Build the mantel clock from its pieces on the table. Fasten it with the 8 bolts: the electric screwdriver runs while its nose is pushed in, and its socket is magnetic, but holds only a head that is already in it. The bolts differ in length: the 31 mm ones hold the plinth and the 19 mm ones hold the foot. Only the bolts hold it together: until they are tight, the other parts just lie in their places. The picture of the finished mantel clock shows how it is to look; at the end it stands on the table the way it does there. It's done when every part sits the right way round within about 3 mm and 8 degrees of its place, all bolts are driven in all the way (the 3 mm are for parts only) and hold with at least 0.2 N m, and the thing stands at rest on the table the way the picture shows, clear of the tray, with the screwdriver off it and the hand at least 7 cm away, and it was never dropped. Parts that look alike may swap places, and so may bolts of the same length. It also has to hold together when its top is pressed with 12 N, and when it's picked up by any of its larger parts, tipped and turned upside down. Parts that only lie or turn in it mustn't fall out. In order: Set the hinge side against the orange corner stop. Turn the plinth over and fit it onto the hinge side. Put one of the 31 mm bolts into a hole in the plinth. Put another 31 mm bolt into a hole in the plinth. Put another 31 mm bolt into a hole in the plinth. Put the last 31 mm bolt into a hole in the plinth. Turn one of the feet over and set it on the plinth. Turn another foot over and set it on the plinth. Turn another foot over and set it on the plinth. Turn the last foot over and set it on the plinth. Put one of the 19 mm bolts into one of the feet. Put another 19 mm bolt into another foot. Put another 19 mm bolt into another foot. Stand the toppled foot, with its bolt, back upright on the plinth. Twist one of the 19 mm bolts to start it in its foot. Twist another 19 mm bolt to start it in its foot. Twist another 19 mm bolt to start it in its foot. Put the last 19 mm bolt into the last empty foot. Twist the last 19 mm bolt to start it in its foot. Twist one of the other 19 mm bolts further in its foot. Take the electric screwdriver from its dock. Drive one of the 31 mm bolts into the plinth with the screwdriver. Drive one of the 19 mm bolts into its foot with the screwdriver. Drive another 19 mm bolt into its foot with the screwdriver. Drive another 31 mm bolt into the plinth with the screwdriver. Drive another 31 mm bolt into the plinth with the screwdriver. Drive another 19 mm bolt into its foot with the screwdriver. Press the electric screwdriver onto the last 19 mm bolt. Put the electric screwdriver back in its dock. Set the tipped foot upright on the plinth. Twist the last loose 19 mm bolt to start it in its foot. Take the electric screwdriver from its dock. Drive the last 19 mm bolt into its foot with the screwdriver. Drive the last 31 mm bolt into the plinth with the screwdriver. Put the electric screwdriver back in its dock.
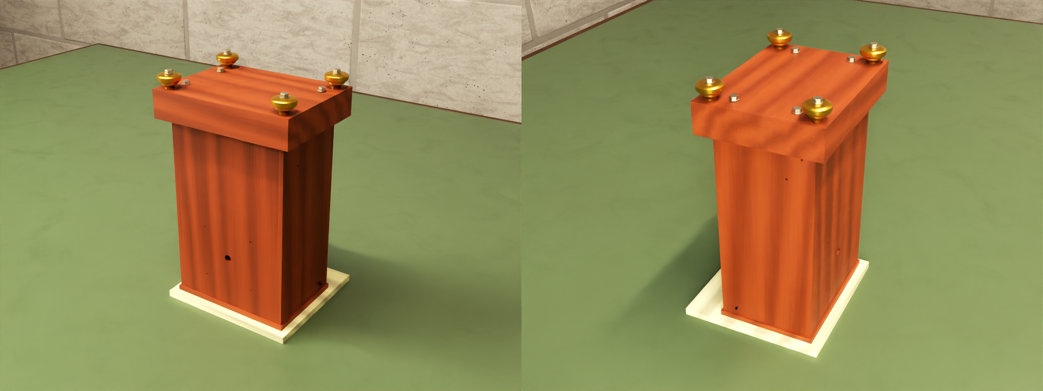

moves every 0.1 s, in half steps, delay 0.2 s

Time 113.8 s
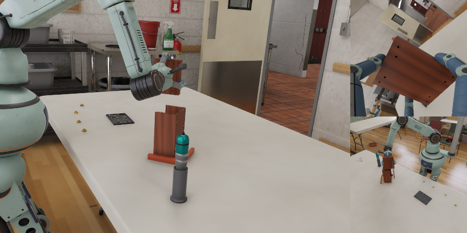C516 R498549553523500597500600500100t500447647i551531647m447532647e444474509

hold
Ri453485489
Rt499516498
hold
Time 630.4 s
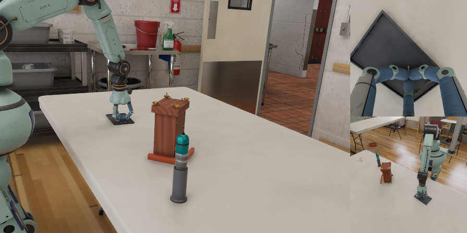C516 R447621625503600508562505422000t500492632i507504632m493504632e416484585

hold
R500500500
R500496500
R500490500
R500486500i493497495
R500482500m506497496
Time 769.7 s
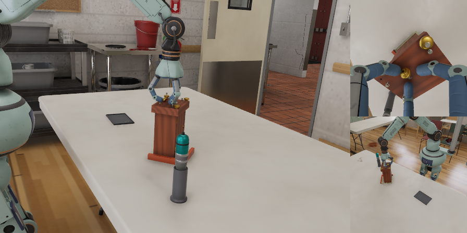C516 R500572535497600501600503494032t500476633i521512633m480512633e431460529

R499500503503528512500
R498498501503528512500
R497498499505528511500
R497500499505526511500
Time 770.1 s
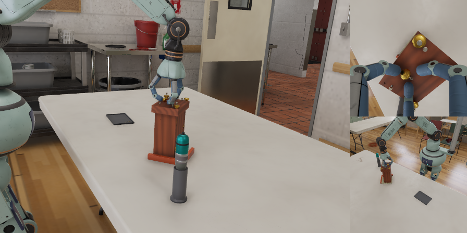C516 R500572536489599505596512474032t500476633i521512633m480512633e433464528

R498500501503526512500
R498500501503526512500
R496500502504522509500
R498500501502516506500
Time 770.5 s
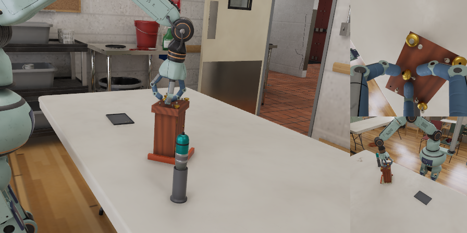C516 R499572536482598510587521455032t500476633i521512633m480512633e435467526

R500500500502510504500
R500500500
Rt500506500i495497500m504497500
hold
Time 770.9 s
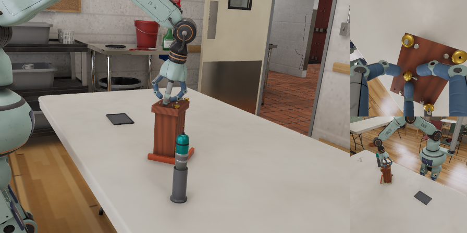C516 R498572536479597514581525447032t500476633i521512633m480512633e436467525

Rt500506500m504497500
Rt500504500i495497500m504498500
Rt500503500i495497500m504498500
Rt500503500i495497500m505498500
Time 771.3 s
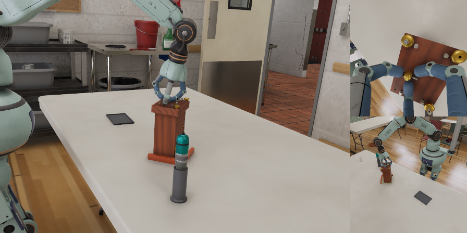C516 R498572536479597514581525447021t500482633i516509633m483509633e436467525

Rt500504500i495497500m505498500
Rt500500499i499500500m505497500
Rt500501498i497498497m502499498
Rt500503497i494497495m504497496
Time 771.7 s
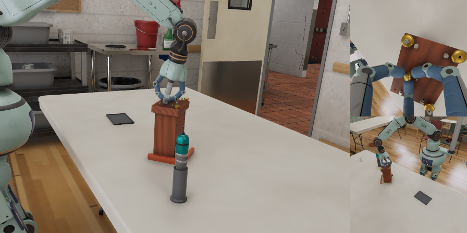C516 R498572536479597514581525447013t500485634i512507634m488508633e436467525

Ri495497496m502498497
Rt500504498i496497498m502498498
Ri498497499
hold
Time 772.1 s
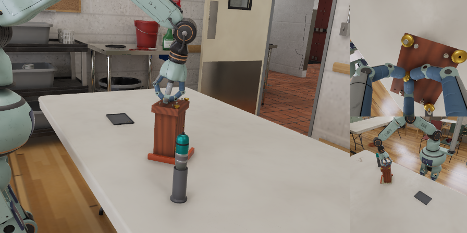C516 R498572536479597514581525447010t500485632i509506631m490506631e436467525

hold
Rm502497499
hold
hold
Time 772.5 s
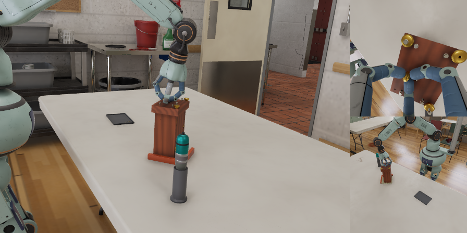C516 R498572536479597514581525447009t500485632i509506632m490506631e436467525

hold
Ri499497499
hold
Rm501497499
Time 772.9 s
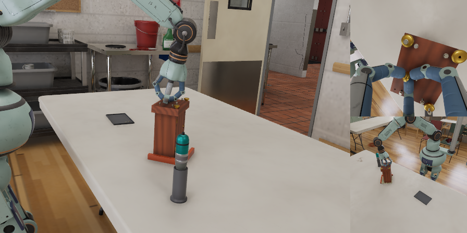C516 R498572536479597514581525447009t500485632i509506632m490506632e436467525

hold
hold
Ri499497498
hold
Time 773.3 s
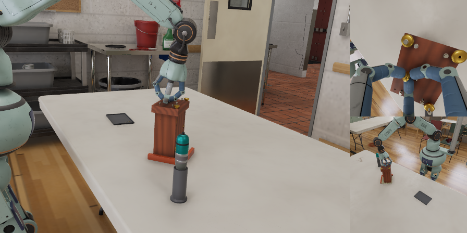C516 R498572536479597514581525447009t500485633i509506632m490506632e436467525

hold
Ri499497499
hold
hold
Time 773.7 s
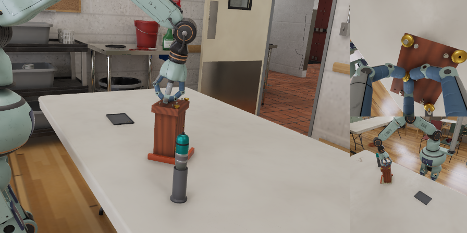C516 R498572536479597514581525447009t500485633i510505632m490506632e436467525

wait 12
Rt500504497
hold
Rm500497498
hold
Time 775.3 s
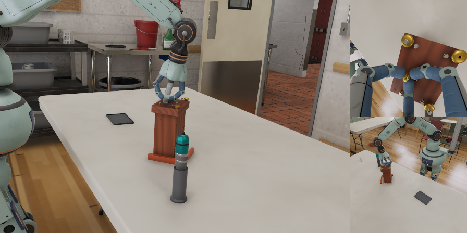C516 R498572536479597514581525447010t500485632i510505632m490506632e436467525

hold
Rm501497499
hold
hold
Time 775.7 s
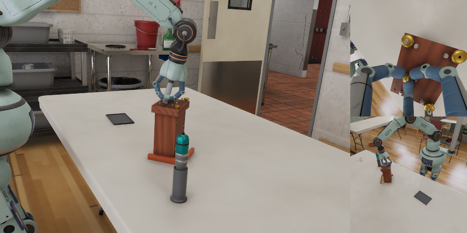C516 R498572536479597514581525447010t500485632i510505632m488506631e436467525

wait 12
Rt500505497
hold
Rt500504497
Ri499499499
hold
hold
hold
hold
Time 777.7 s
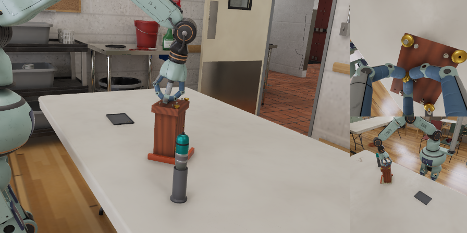C516 R498572536479597514581525447010t500485632i510504632m488506632e436467525

hold
R500498500497500499500
R500496500494500496500
R500494500491500489500
R500492500488500481500
R498490501486500478500t500505497i499499500
R498488501483500475500
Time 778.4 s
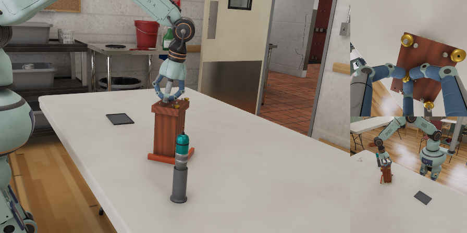C516 R499571536485598509582517446010t500485632i510504632m488506632e433463527

R498486501482500473500
R499484503482500473500t500504497
R500484500482500473500i498499499
R500486500483500475500
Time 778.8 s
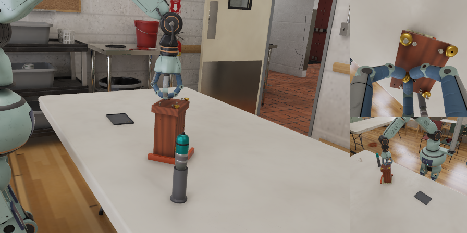C516 R499568535504600496583494445010t500486632i510504632m488506632e425454531

R498488501483500475500
R498488501485500476500m503497498
R500490500488500481500
R500494500489500485500
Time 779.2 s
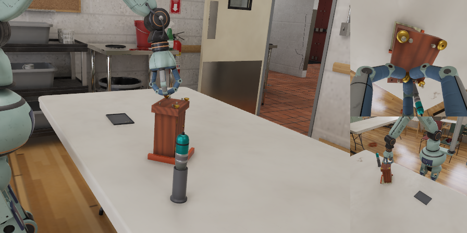C516 R499565535524596483580471447010t500486632i510504632m488506632e418449534

R501498502
hold
hold
hold
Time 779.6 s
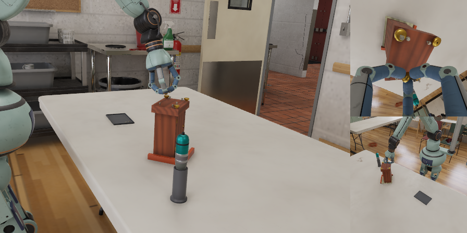C516 R500564535532592478577461449010t500486632i510504632m488506632e417448535

hold
hold
hold
hold
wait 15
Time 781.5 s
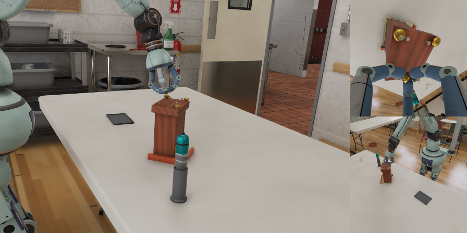C516 R500564535532592478577461449010t500486632i510504632m488505632e417448535

hold
hold
hold
hold
hold
Ri498500499
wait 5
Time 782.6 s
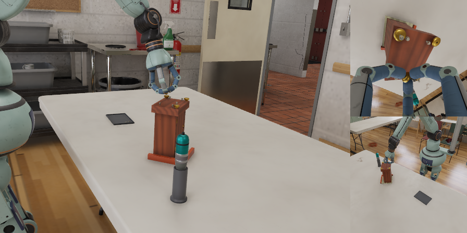C516 R500564535532592478577461449010t500486632i510505632m488505632e417448535

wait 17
Rm503498499
hold
Ri498499499
Rm503498498
hold
hold
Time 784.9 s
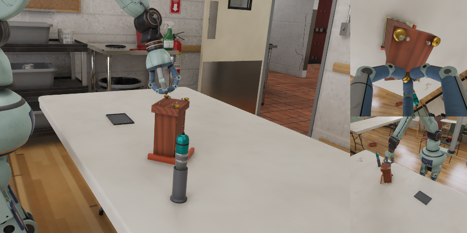C516 R500564535532592478577461449010t500486632i510505632m488506632e417448535

hold
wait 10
R496496506
R488488518501500497500
R478480535505500496500
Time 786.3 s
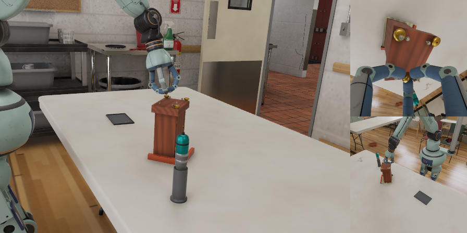C516 R500564535532592478577461449010t500486632i510505632m489506632e416447535

R466480552507498497500
R461484560506498498500
R456496565506500498500
R459516561506502499500
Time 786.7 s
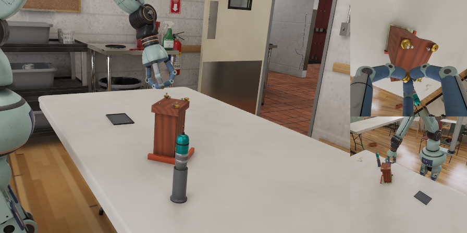C516 R494560544534592481576461448010t500486632i510505632m489506632e410443538

R466540554506504504500
R475560543505506507500
R482568534503506507500
R484572529501508508500
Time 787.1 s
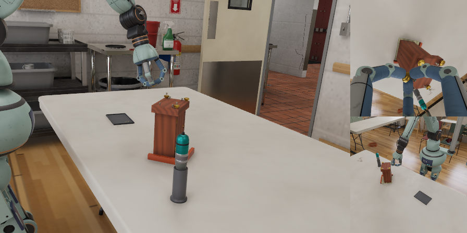C516 R486565557533593484575463445010t500486632i510505632m489506632e410445544

R484574524501508508500
R484576522501508508500
R486574523501508506500
R485574526502508504500
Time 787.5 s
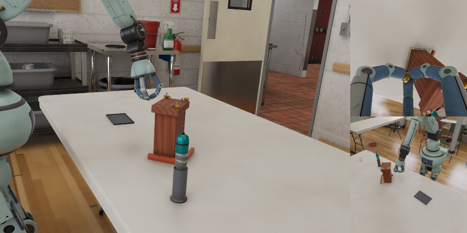C516 R482582563527595483574468440010t500486632i510505632m489506632e419455551

R485574526502508504500
R485574526502506506500
R484574522502506504500
R483572521502508504500
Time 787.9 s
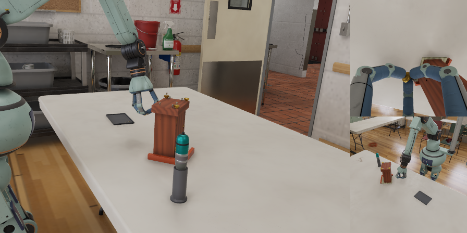C516 R479598569522596482571472436010t500486632i510505632m489506632e425466558

R486566519501506502500
R491556515501504502500
R494546507
R498534501
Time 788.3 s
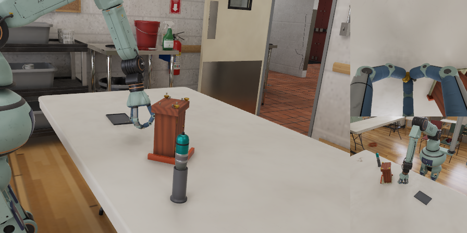C516 R475614573519596481569473432010t500486632i510505632m489506632e430477564

R500520500
R502510499
hold
R499502498
